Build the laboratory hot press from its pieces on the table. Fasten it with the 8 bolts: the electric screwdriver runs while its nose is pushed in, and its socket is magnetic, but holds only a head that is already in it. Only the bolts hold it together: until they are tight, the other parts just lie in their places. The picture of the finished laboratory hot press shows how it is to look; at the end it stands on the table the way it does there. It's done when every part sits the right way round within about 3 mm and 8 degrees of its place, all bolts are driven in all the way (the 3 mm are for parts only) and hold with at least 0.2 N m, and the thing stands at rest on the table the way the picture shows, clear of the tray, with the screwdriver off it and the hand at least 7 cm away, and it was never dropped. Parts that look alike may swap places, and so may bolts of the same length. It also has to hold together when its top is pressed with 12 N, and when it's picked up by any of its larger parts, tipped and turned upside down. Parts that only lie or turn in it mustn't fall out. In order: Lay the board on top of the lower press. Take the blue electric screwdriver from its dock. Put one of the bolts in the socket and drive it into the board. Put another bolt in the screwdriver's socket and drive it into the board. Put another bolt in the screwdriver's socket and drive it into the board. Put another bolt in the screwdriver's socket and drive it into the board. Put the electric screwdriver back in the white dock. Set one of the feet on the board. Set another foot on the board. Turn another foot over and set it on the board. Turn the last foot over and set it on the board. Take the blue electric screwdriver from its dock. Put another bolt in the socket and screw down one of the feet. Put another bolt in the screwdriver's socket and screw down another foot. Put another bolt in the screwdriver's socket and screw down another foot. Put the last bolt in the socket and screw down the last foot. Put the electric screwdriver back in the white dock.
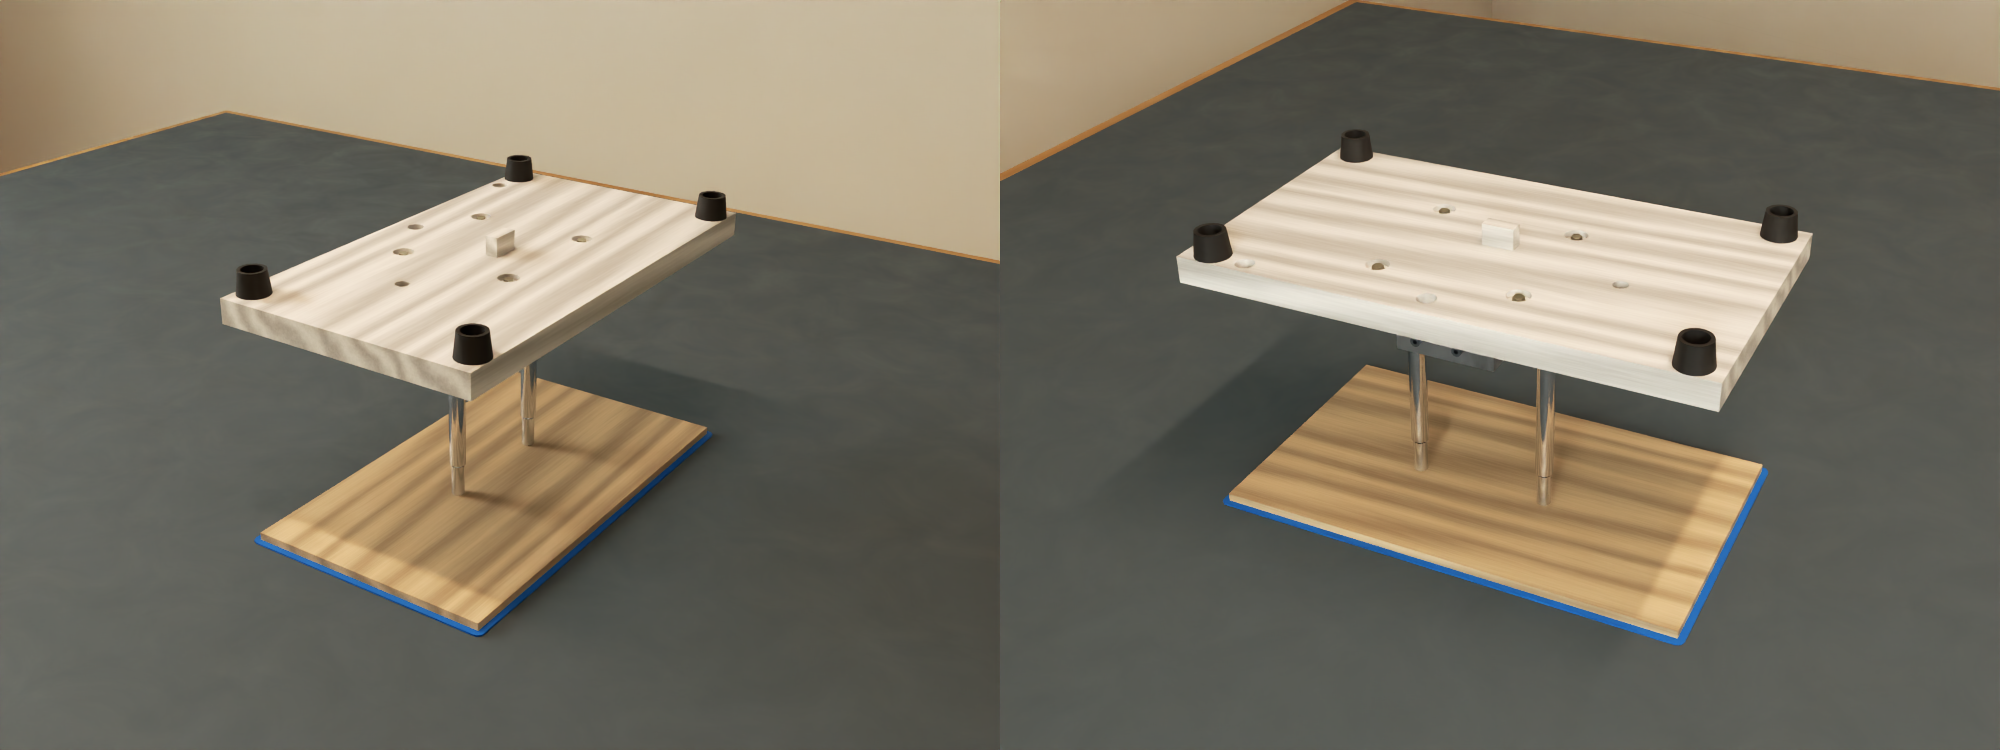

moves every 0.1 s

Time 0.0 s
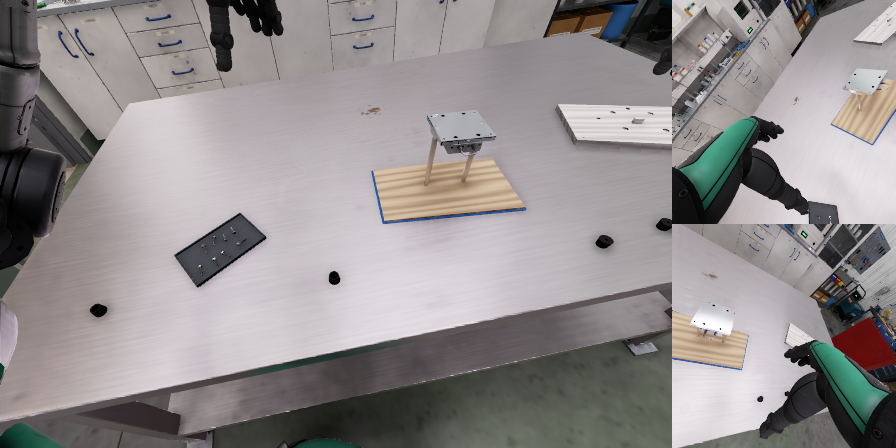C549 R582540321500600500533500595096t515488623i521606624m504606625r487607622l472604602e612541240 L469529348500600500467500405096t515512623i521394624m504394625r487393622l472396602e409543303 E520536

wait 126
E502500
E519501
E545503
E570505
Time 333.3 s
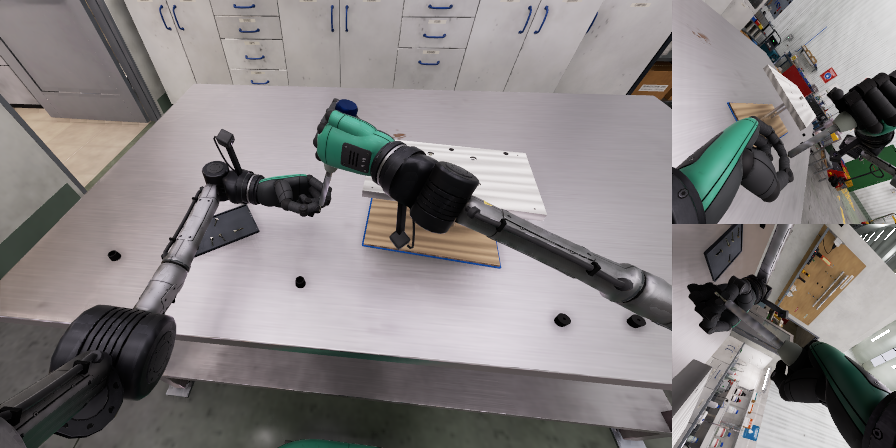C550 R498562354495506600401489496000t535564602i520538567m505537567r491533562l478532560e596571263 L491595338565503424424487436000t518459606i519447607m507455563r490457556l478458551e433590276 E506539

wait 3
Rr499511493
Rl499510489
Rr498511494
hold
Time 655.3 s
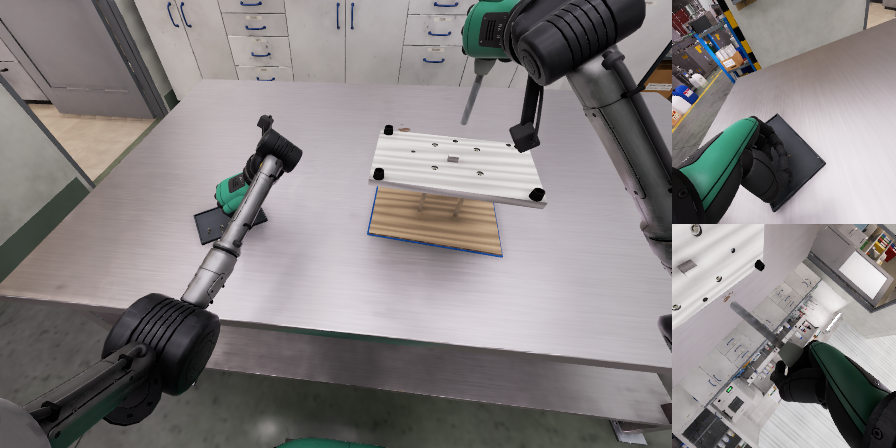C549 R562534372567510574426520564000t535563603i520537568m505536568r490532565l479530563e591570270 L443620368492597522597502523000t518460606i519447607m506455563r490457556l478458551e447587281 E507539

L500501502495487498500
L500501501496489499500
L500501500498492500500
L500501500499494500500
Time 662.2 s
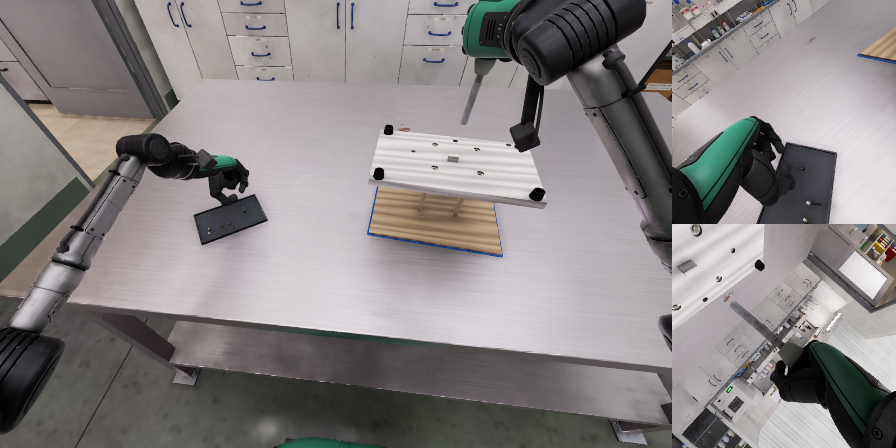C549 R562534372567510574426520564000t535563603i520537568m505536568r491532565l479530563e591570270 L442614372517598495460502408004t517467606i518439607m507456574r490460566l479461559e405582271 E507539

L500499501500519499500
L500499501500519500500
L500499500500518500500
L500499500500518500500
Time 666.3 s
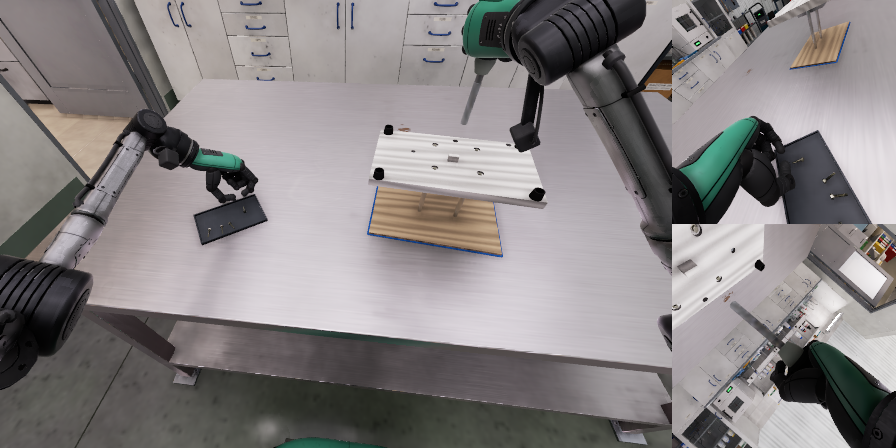C549 R562534372567510574426520564000t535563603i520537568m505536568r491532565l479530563e591570270 L442615372512598486415503448004t517467606i518439607m507456574r490460566l479461559e413572286 E507539

hold
hold
Rr499509487l499511485
hold
Ri500509488
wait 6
Rr500509487
L500501499
L501507497
L502511496501501500500
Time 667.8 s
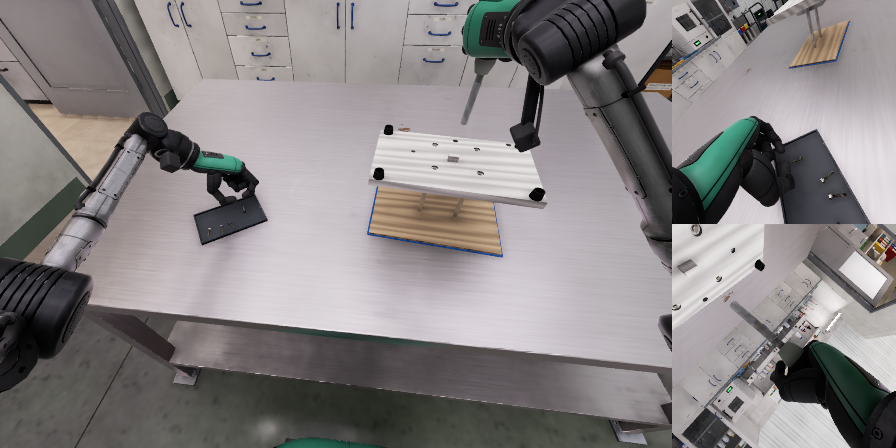C549 R562534372567510574426520564000t535563603i520537568m505536568r491532565l479530563e591570270 L442617372512598486415503448004t517467606i518439607m507456574r490460566l479461559e413573286 E507539

L502512496
L501510498500501500500
L500508499
Rr499509487 L500506499
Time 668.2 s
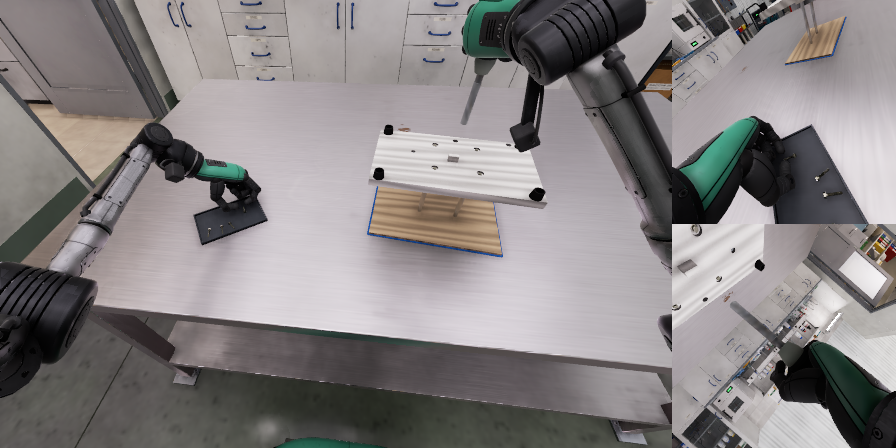C549 R562534372567510574426520564000t535563603i520537568m505536568r491532565l479530563e591570270 L442622371511598486414503449004t517467606i518439607m507456574r490460566l479461559e413574285 E507539

L500505499
L500503500
hold
L500500500
L500500499
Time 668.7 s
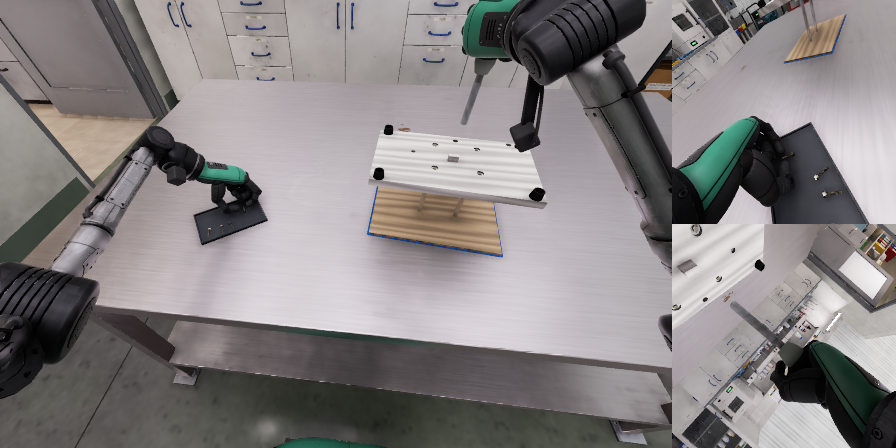C549 R562534372567510574426520564000t535563603i520537568m505536568r491532565l479530563e591570270 L442623371511598486414503449004t517467606i518439607m507456574r490460566l479461559e414575285 E507539

hold
Rr498509487
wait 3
Ri501508488 L500500500
L500501500
Rr499509487
L500502499
Lt501500501
Lt500499501i500502500
Lt500499500i500502499m500500499r500499499
Lt501496499i501504498m500500497r500500497l500500498
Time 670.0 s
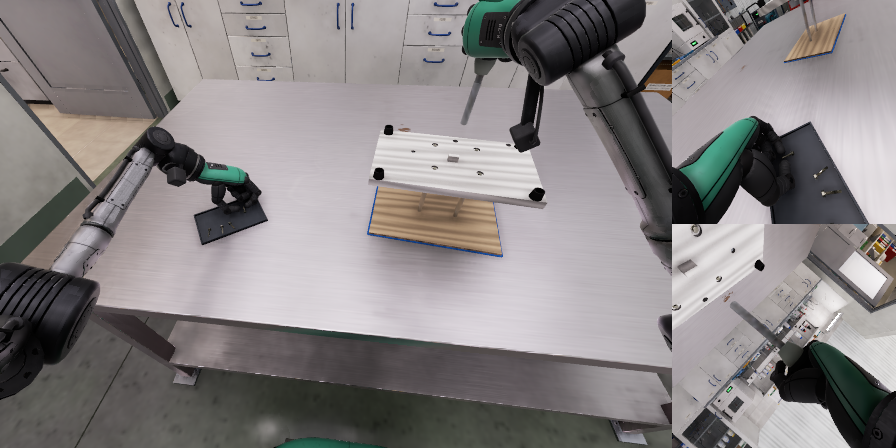C549 R562534372567510574426520564000t535563603i520537568m505536568r491532565l479530563e591570270 L442623371511598486414503449002t517466606i518441607m507456574r490460566l479461559e414575285 E507539

Rm500508491 Lt501495498i501504498r500500497l501500497
L501501500t500498500i500502500m500500497r500500497
Lt500498500i500502500m500500497r500500497l501500497
Rr500509487 Lt500498500i500502500m500500497r500500497
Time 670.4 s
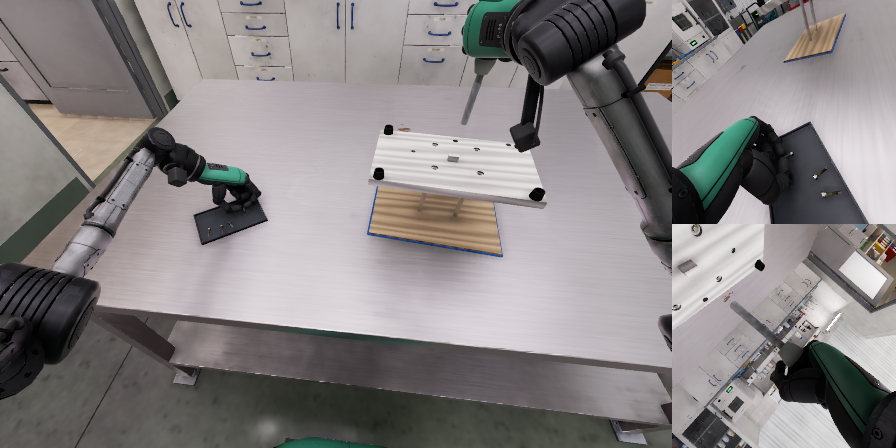C549 R562534372567510574426520564000t535563603i520537568m506536568r491532565l479530563e591570270 L442624371511598486414503449000t518462604i519444606m507456570r490460562l480461556e414575285 E507539

Li500503499m500500497r500500497l500500498
L500501500t500499500i500501500m500500497r500500497l500500498
Lt500497500i500502500m500500497l500500498
Lm500500497r500499498l500499498
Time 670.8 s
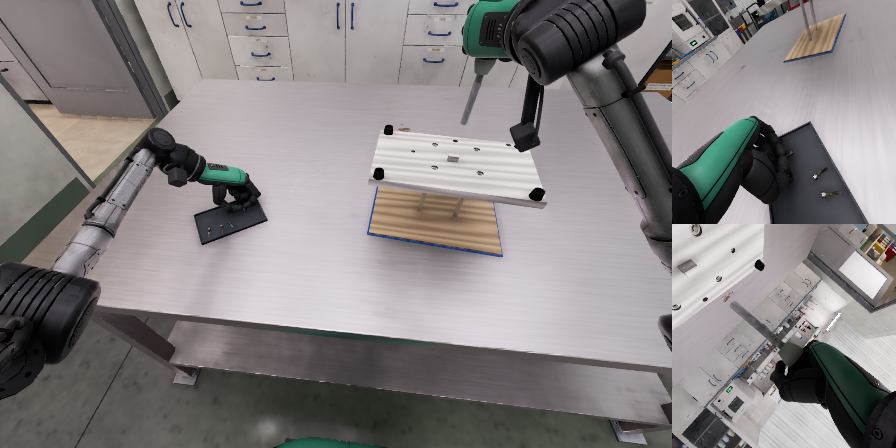C549 R562534372567510574426520564000t535563603i520537568m506536568r491532565l479530563e591570270 L442624371511598486414503449000t518460604i519446606m507456566r491460559l479461553e414575285 E507539

Rl498511485 Li500503499
Rr499509487 Lt500497499m500499498l500499499
Lr499499499l500499499
hold
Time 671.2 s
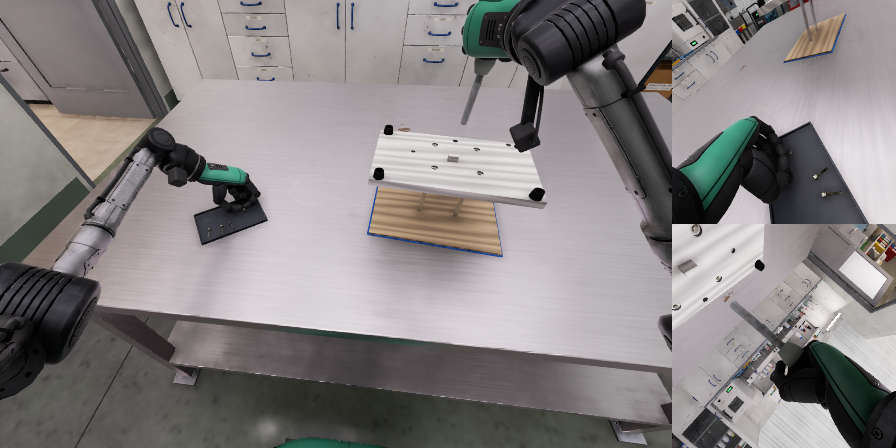C549 R562534372567510574426520564000t535563603i520537568m506536568r491532565l478530563e591570270 L442624371511598486414503449000t518460604i519446606m507455563r490459557l478459551e414575285 E507539

Lr499499499l500499499
Rm500508490 Lr500498499
Ri500509488l499511485
Rr498509487
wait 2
Le509506500
hold
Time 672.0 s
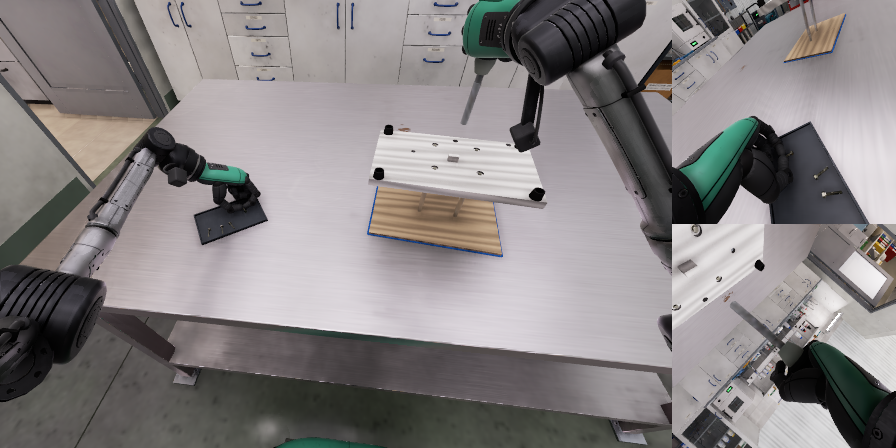C549 R562534372567510574426520564000t535563603i520537568m506536568r491532565l479530563e591570270 L442624371512598486414503449000t518460604i519446606m507455563r490457556l478458551e415576285 E507539

L500502499
Rm499508490
L499500499
Rr499509487 L499498499
L499496499
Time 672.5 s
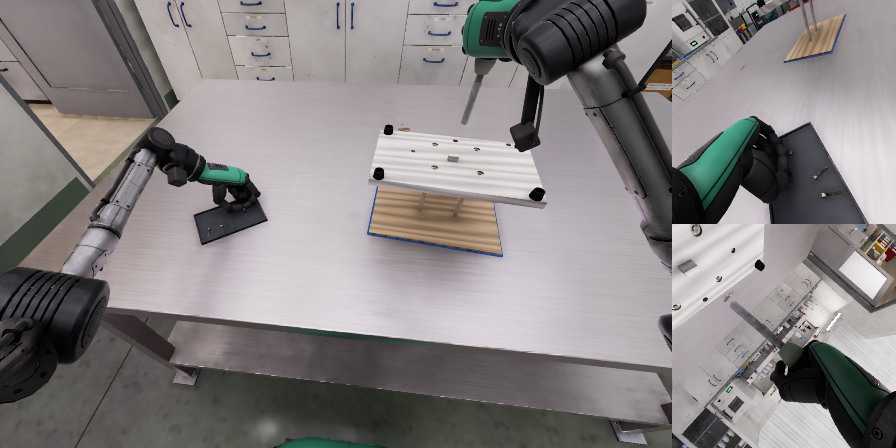C549 R562534372567510574426520564000t535563603i520537568m505536568r491532565l479530563e591570270 L442624371511598486414503449000t518459604i519446606m507455563r490457556l478458551e416576285 E507539

L500494500i501504498
L500495500
hold
Lt500497499
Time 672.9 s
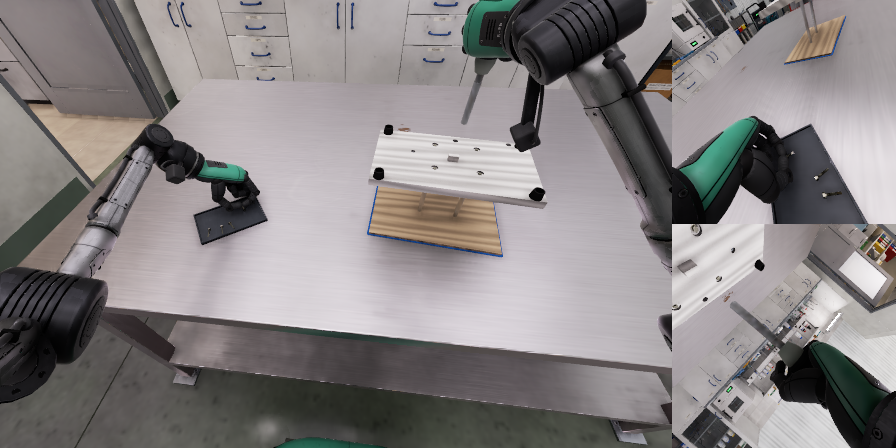C549 R562534372567510574426520564000t535563603i520537568m505536568r491532565l479530563e591570270 L442622371511598486414503449000t518459605i519446607m507455563r490457556l478458551e416576285 E507539

hold
Rr500509487
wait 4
Ri501508487
hold
hold
Rr499509487
hold
Rm500508490
hold
hold
R492499497500497501500 L501496499498499499500
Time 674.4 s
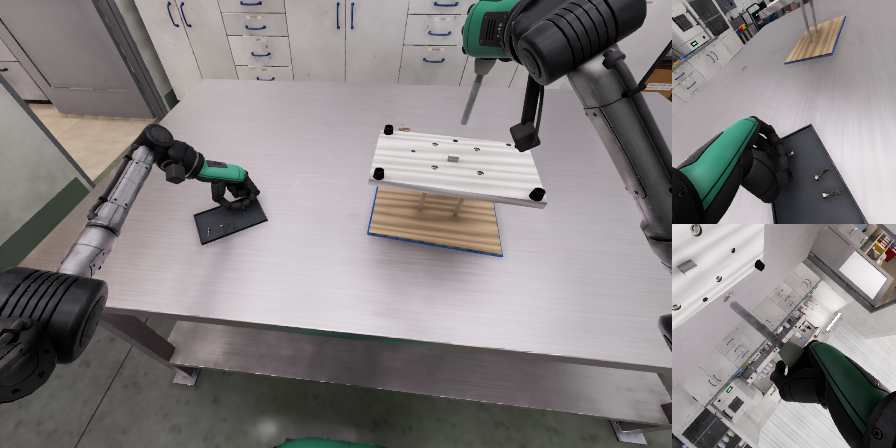C549 R562534372567510574426520564000t535563603i520537568m506536568r491532565l479530563e591570270 L442622371511598486414503449000t518459605i519446607m507455563r490457556l478458551e416576285 E507539

R479499495501493503500r498508487 L503491498494498496500
R466499492502489504500 L509486496491496493500
R458500490503486505500 L518484492489495491500
R454500489503486505500 L525484489488494489500
